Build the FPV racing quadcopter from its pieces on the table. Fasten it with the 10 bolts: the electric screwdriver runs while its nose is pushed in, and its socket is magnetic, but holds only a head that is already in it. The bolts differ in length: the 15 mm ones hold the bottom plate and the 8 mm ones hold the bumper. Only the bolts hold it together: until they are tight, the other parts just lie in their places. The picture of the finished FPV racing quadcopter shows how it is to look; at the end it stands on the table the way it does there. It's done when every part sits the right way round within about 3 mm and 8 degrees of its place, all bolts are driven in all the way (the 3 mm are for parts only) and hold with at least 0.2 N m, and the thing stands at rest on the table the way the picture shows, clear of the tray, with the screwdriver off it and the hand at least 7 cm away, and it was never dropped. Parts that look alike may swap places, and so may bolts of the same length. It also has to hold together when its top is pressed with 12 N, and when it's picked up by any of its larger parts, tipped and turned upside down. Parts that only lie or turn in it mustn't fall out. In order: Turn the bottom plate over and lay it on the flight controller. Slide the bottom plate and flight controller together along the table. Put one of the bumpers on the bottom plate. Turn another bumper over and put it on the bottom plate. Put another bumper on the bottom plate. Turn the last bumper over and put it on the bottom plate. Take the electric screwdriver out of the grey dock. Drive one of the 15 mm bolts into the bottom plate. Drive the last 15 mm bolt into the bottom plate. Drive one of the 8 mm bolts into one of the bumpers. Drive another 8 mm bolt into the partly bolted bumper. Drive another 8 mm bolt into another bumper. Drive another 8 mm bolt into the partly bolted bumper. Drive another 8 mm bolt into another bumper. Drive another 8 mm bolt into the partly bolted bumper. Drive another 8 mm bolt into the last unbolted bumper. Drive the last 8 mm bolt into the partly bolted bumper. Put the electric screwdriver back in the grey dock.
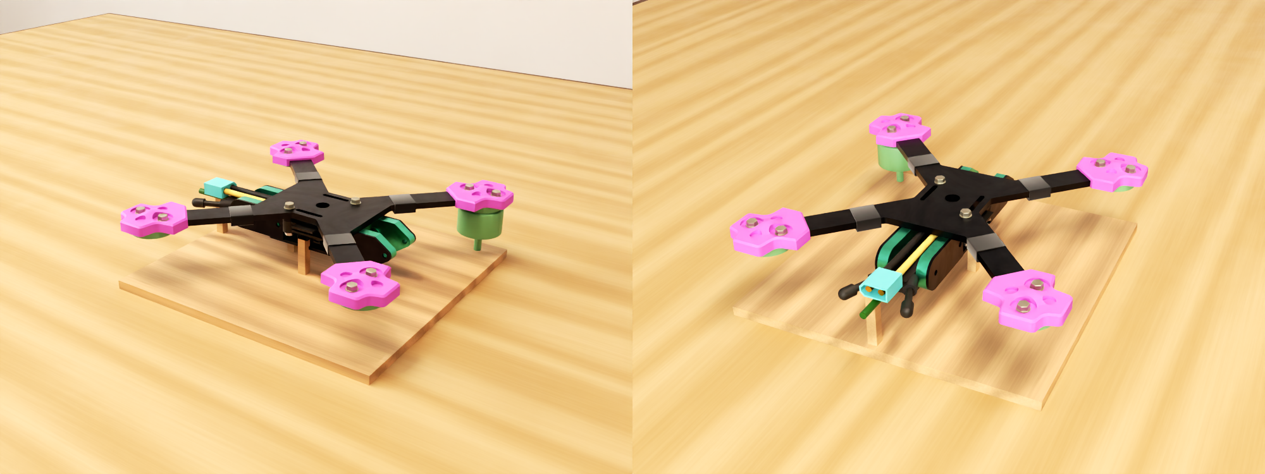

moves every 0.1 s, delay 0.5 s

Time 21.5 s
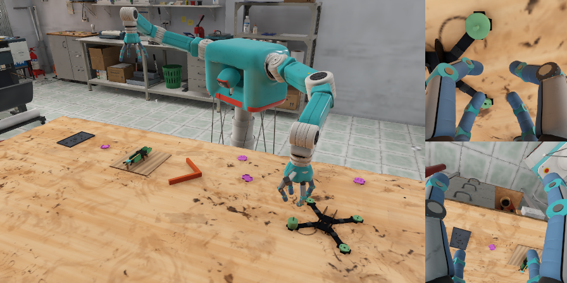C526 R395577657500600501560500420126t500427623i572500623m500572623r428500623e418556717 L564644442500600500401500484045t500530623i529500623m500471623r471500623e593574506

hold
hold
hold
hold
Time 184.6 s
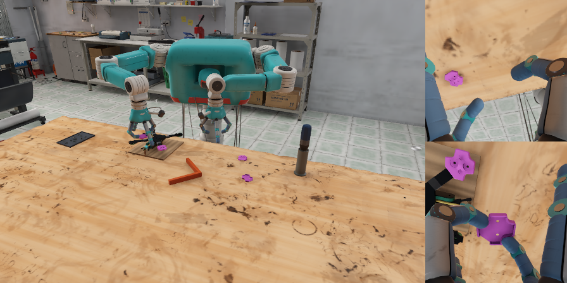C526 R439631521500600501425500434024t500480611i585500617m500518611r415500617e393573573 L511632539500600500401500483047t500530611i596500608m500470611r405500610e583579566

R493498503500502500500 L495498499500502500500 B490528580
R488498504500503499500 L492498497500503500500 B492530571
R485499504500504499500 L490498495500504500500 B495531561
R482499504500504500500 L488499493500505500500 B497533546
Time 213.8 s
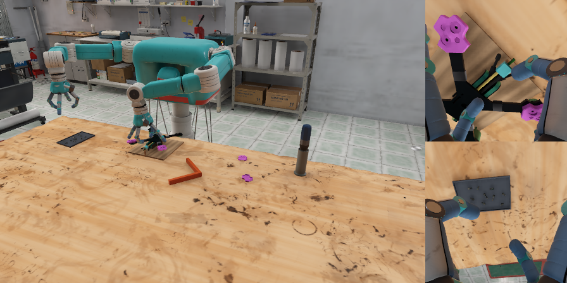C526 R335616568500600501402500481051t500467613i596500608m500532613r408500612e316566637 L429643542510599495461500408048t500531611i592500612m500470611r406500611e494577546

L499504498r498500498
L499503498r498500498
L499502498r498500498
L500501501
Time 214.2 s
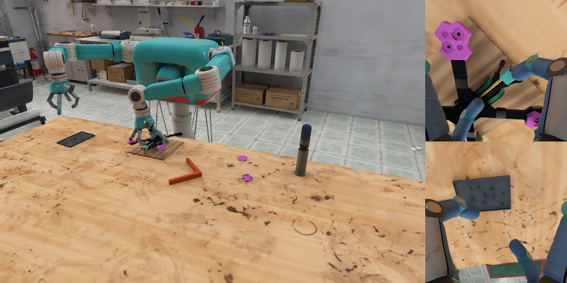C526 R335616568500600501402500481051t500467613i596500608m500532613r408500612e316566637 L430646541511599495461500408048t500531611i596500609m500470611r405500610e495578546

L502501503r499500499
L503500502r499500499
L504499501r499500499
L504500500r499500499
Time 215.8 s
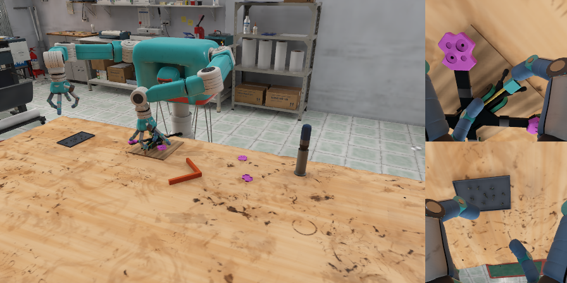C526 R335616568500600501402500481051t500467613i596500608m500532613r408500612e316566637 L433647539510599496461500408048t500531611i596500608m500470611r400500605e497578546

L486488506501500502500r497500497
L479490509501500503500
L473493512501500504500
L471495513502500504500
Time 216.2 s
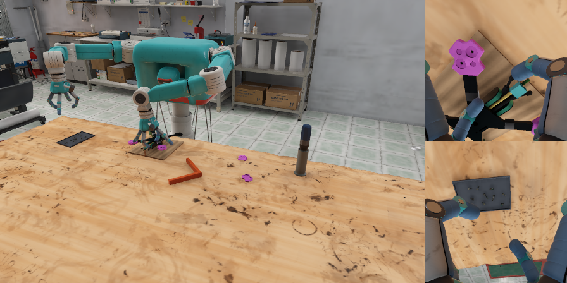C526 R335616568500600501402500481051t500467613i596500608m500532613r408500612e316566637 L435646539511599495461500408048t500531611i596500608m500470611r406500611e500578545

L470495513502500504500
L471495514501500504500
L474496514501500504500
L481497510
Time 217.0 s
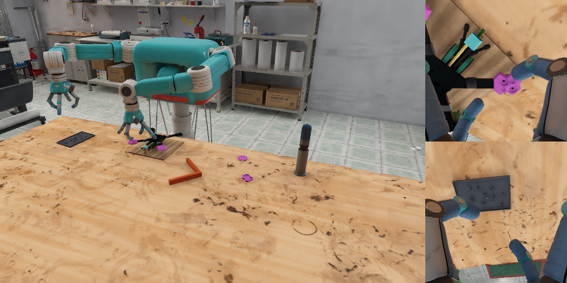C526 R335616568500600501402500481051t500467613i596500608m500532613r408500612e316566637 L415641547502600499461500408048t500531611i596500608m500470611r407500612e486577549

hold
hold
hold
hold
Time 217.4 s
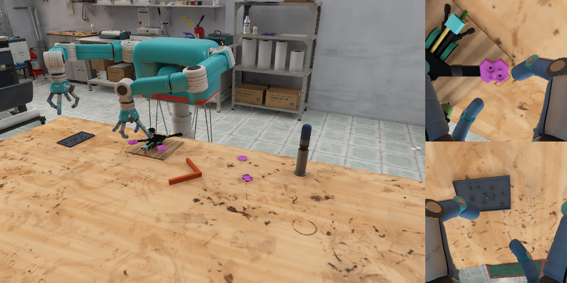C526 R335616568500600501402500481051t500467613i596500608m500532613r408500612e316566637 L410641549500600501461500408048t500531611i596500608m500470611r407500612e482578550

hold
hold
hold
hold
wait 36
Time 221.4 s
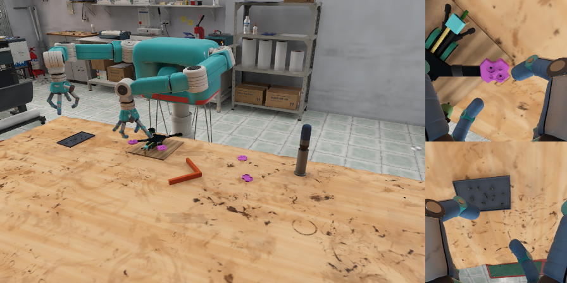C526 R335616568500600501402500481051t500467613i596500608m500532613r408500612e316566637 L410641549500600500461500408048t500531611i596500608m500470611r407500612e482578550

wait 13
L502499500
L509499499500498500500
L519500498500495500500
L533499498500492500500
L545498497500489500500
L553498495500487500500
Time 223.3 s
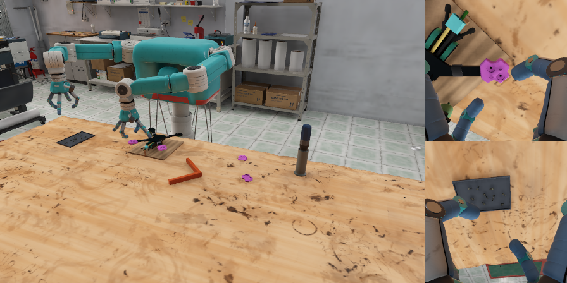C526 R335616568500600501402500481051t500467613i596500608m500532613r408500612e316566637 L410641549500600500461500408048t500531611i596500608m500470611r407500612e483578550

L556498494500486499500
L556498493500486499500
L555498492500487500500
L555499492500487500500
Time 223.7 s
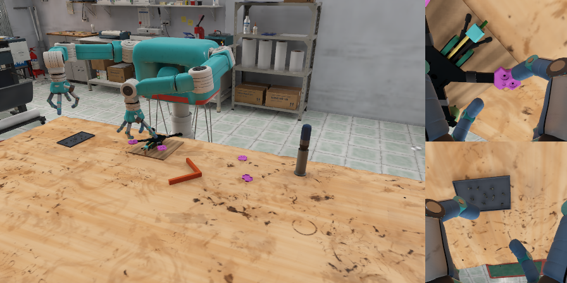C526 R335616568500600501402500481051t500467613i596500608m500532613r408500612e316566637 L421641548500600500469500405048t500531611i596500608m500470611r407500612e496577546

L555500491500486500500
L555499491500486499500
L554498492500487499500
L553499493500487500500
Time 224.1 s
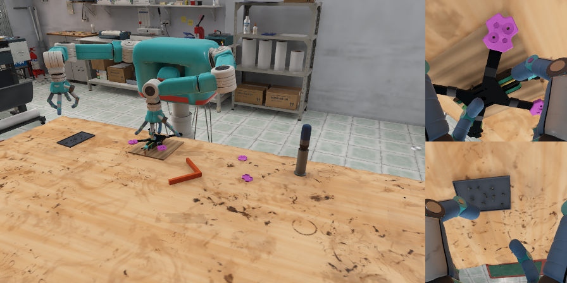C526 R335616568500600501402500481051t500467613i596500608m500532613r408500612e316566637 L445641545500600500490500401048t500531611i596500608m500470611r407500612e519576544

L553500493500487500500
L554500492500486500500
L555501492501486500500
L555502493500487500500
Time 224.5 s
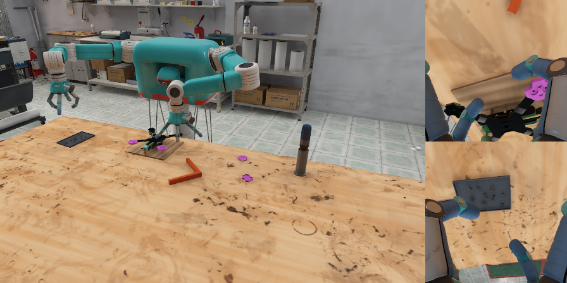C526 R335616568500600501402500481051t500467613i596500608m500532613r408500612e316566637 L469641541500600499510499401048t500531611i596500608m500470611r407500612e542573550

L555503494500487499500
L554505494500486499500
L553508494500487500500
L550512494500488500500
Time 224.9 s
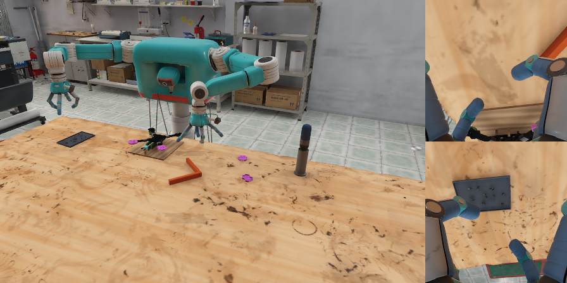C526 R335616568500600501402500481051t500467613i596500608m500532613r408500612e316566637 L489641538500600499527499404048t500531611i596500608m500470611r407500612e556570557

L543514495500490500500
L529514497500493500500
L516511498500496500500
L506505499
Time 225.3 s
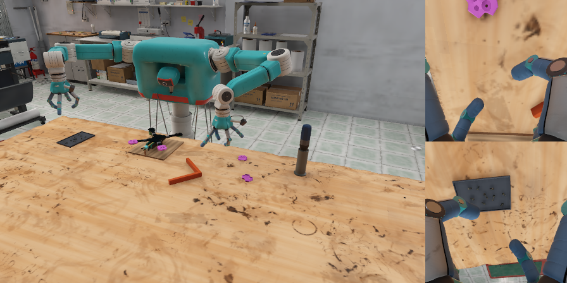C526 R335616568500600501402500481051t500467613i596500608m500532613r408500612e316566637 L513643535500600500546500411048t500531611i596500608m500470611r407500612e571564570

hold
L500499501
hold
hold
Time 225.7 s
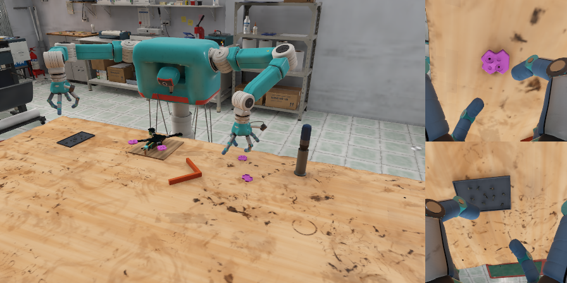C526 R335616568500600501402500481051t500467613i596500608m500532613r408500612e316566637 L530650533500600500559500419048t500531611i596500608m500470611r407500612e576562577

hold
hold
hold
hold
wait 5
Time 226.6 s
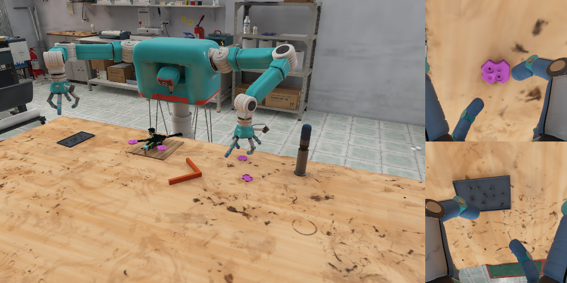C526 R335616568500600501402500481051t500467613i596500608m500532613r408500612e316566637 L532652533500600500560500420048t500531611i596500608m500470611r407500612e577563577

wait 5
L500500501
L500503501
L500508501
L500513501e496504495
Re500498501 L500513501
L499510501
L501508501
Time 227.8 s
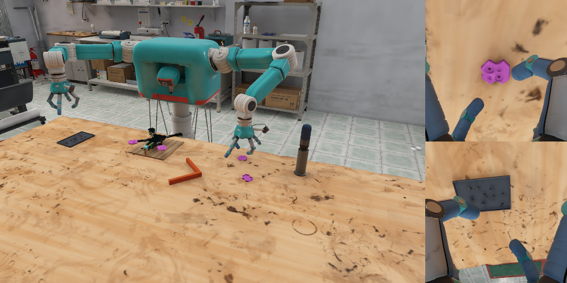C526 R335616568500600501402500481051t500467613i596500608m500532613r408500612e316566637 L532653533500600500560500420048t500531611i596500608m500470611r407500612e576563577

L502508502
L500504500
L500502501
L500501501
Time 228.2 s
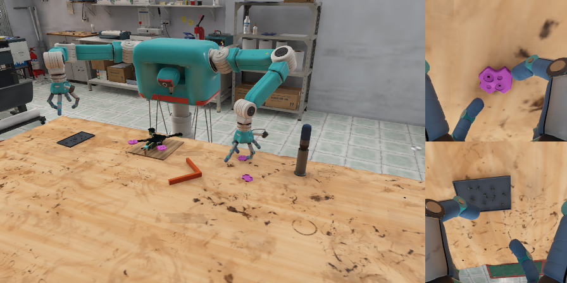C526 R335616568500600501402500481051t500467613i596500608m500532613r408500612e316566637 L532658533500600500560500420048t500531611i596500608m500470611r407500612e575564575

hold
Lr495500496
Lm500499501
Lr497500497
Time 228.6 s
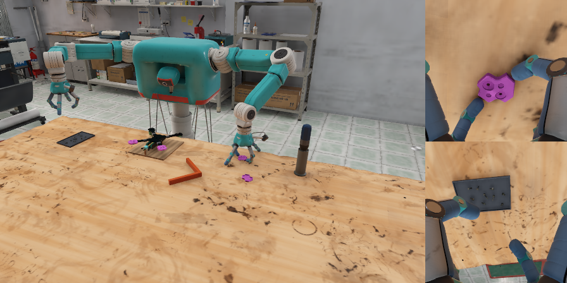C526 R335616568500600501402500481051t500467613i596500608m500532613r408500612e316566637 L532661533500600500560500420048t500531611i596500608m500470611r407500612e574566574

Lr497500498
Lt500495501m500504501r499500499
hold
hold
L501501500t500495500m500505500
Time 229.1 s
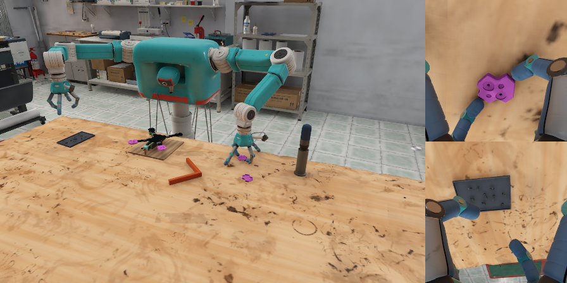C526 R335616568500600501402500481051t500467613i596500608m500532613r408500612e316566637 L532661533500600500560500420048t500531611i596500608m500470610r405500610e574566574

Lt500495500m500505500
Lm500502500
Lt500497498i499500501m500506497r501500501
Lt500492495i496500503m500514493r504500504
Lt500488493i495500504m500519489r505500504
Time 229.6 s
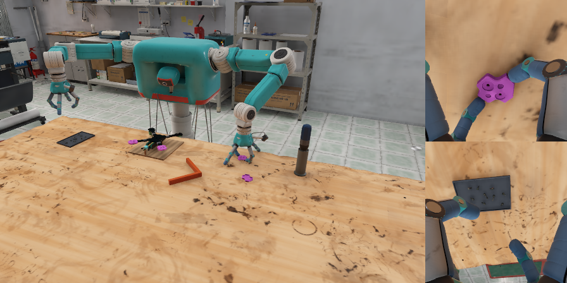C526 R335616568500600501402500481051t500467613i596500608m500532613r408500612e316566637 L532661533500600500560500420041t500527611i596500608m500472611r404500609e574566574

Lt500489494i495500504r505500504
Lt500488494i495500504r507500505
Li495500504r507500505
Li495500504
L501499502t500488493i495500504r506500504
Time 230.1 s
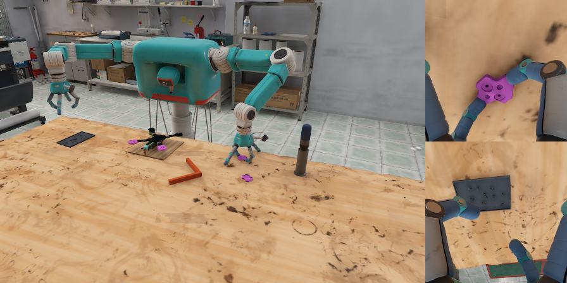C526 R335616568500600501402500481051t500467613i596500608m500532613r408500612e316566637 L532661533500600500560500420036t500524610i595500609m500474610r405500609e574566574

L501496502
L500489502i495500504
L496479503500502499500i494500504r503500502
L490469505500504499500i494500504
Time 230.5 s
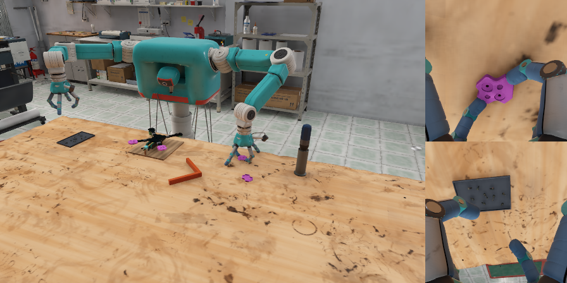C526 R335616568500600501402500481051t500467613i596500608m500532613r408500612e316566637 L532661532500600499560500420036t500524611i593500611m500474610r409500613e574566574

L481464510500508500500i494500504
L472465516500512500500i494500503
L464471521501516500500i494500503
L459479523501518500500
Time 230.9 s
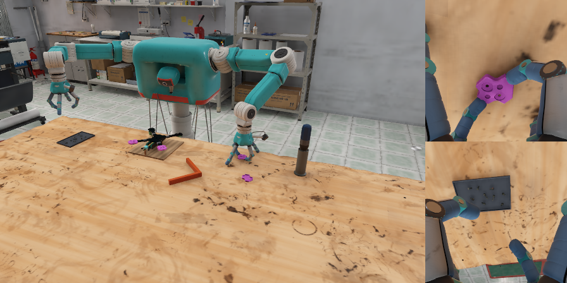C526 R335616568500600501402500481051t500467613i596500608m500532613r408500612e316566637 L532659533500600500560500420036t500524611i589500614m500474610r416500618e575565575

L456487523500519501500i495500502
L454492522500519501500m500518491
L453496523500520500500
L453497525500520500500
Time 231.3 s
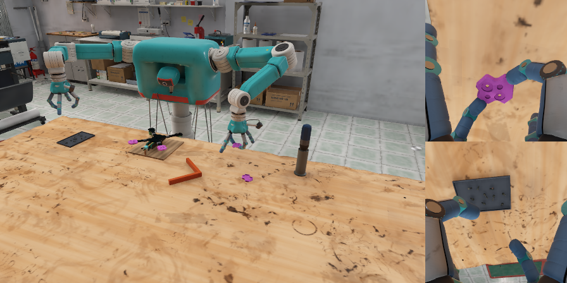C526 R335616568500600501402500481051t500467613i596500608m500532613r408500612e316566637 L524646537500600499550499414036t500524611i582500619m500474610r419500620e575560576

L453498526500520501500m500518490
L454498526500519501500
L454499526500519501500
L454499525500520500500e452513475
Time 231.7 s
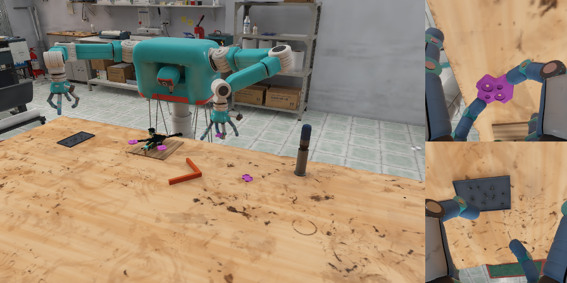C526 R335616568500600501402500481051t500467613i596500608m500532613r408500612e316566637 L505640546500600500525500403036t500524611i576500621m500474610r419500620e570563569

L455498524500519500500
L459496521500516501500
L470497515500512501500
L481497509500508500500
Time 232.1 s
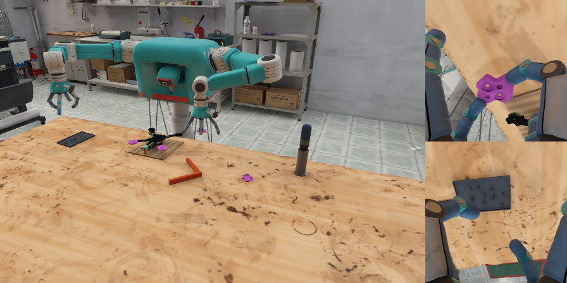C526 R335616568500600501402500481051t500467613i596500608m500532613r408500612e316566637 L485640557499600500495500400036t500524611i575500621m500475610r419500620e555570557

L492498505
hold
hold
hold
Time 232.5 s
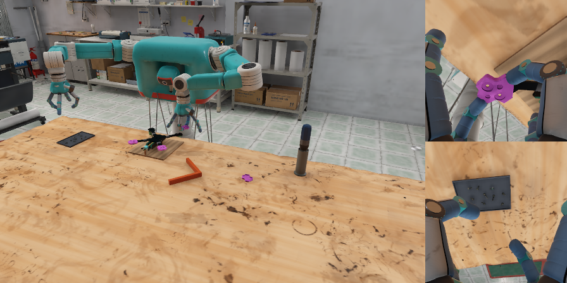C526 R335616568500600501402500481051t500467613i596500608m500532613r408500612e316565637 L463639568499600500466500406036t500524611i575500621m500475610r419500620e531576547

hold
hold
hold
hold
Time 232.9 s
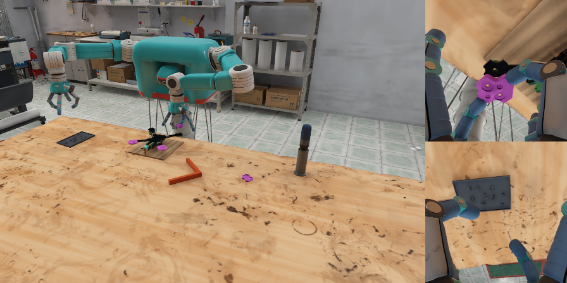C526 R335616568500600501402500481051t500467613i596500608m500532613r408500612e316565637 L460639569499600500462500408036t500524611i575500621m500475610r419500620e528576546

hold
hold
hold
hold
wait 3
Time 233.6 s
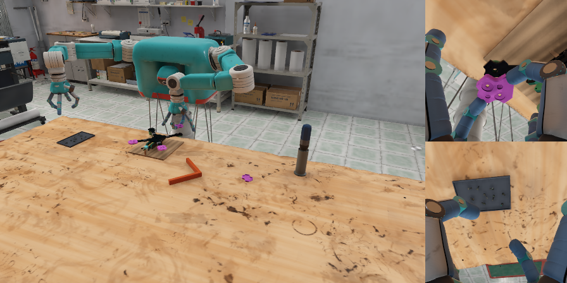C526 R335616568500600501402500481051t500467613i596500608m500532613r408500612e316565637 L460639569499600500462500408036t500524611i575500621m500475610r419500620e529576546

hold
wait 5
L500502501
L501508500500500501500
L501514500499500501500
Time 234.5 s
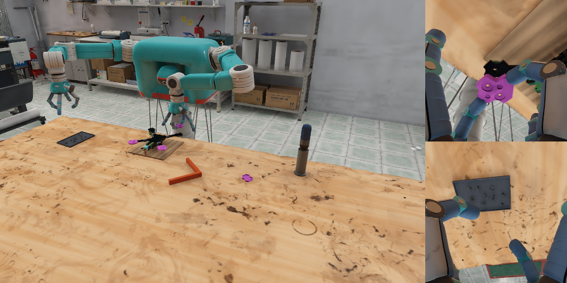C526 R335616568500600501402500481051t500467613i596500608m500532613r408500612e316565637 L460639569499600500462500408036t500524611i575500621m500475610r418500620e529576546

L502519499499499501500
L501518500499499502500
L501511500
L501504501t500493496m500511495r499500499
Lt500499500m500501500r499500500
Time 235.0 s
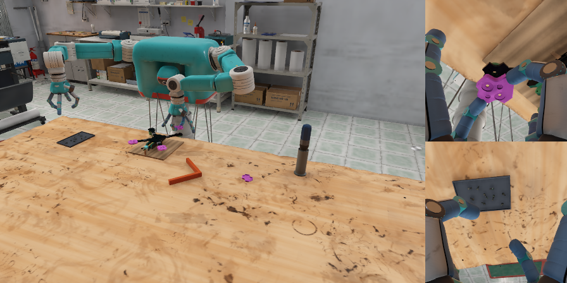C526 R335616568500600501402500481051t500467613i596500608m500532613r408500612e316565637 L460642569498600500462499408036t500524611i575500621m500475610r418500619e529578546

Lt500501500m500499500
Lt500503500m500497500r499500499
Lt500504500m500496500
Lt500504500m500496501r501500501
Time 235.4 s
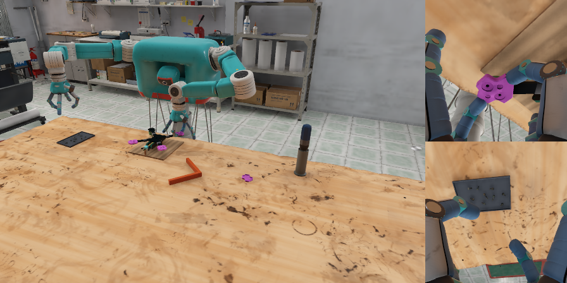C526 R335616568500600501402500481051t500467613i596500608m500532613r408500612e316565637 L461649568497600499462498407036t500524611i575500621m500475611r418500620e530583547

Lt500504500i509500496m500497500r495500497
Li514500492r490500493
Li512500493m500499500r492500495
Li511500492r494500495
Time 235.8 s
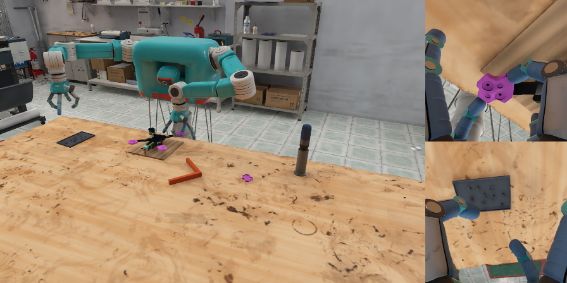C526 R335616568500600501402500481051t500467613i596500608m500532613r408500612e316565637 L461649568497600499462498407040t500526611i575500621m500473611r418500620e530583547

Li508500494r494500495
Li507500494r496500497
L500496501i504500497r496500497
L500493501i503500498r497500497
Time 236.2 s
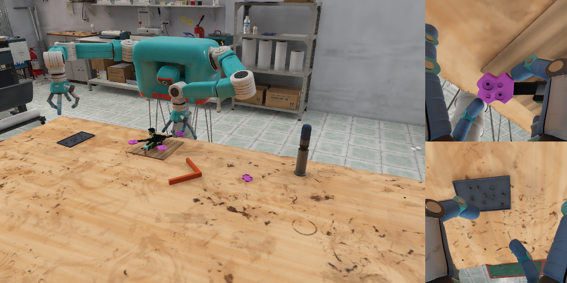C526 R335616568500600501402500481051t500467613i596500608m500532613r408500612e316565637 L461649568497600499463498407048t500530611i586500616m500470611r411500615e530583547

L497490502r497500497
L491488504501500501500r497500497
L483488508502500502500r495500495
L475491512502500503500r494500495
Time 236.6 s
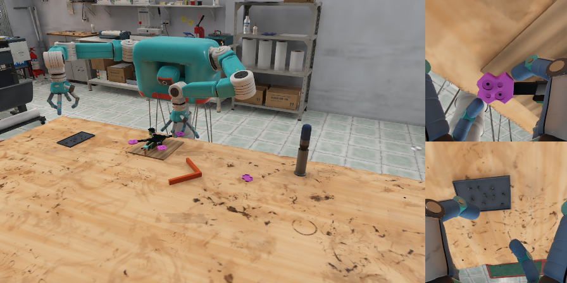C526 R335616568500600501402500481051t500467613i596500608m500532613r408500612e316565637 L460649569497600499463498407048t500531611i594500610m500469611r408500612e530583547

L470495514502500504500
L469497515502501504500r497500497
L473498512502501504500
L480498509502500503500r499500499e483501500
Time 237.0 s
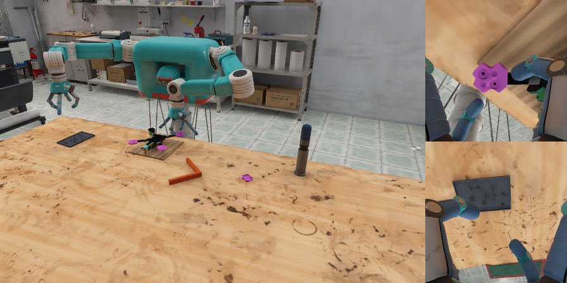C526 R335616568500600501402500481051t500467613i596500608m500532613r408500612e316565637 L458645570496600500463498407048t500531611i596500609m500469611r408500612e529581546

L489499505
L496502503r498500498
L500506502r497500498
L501506501
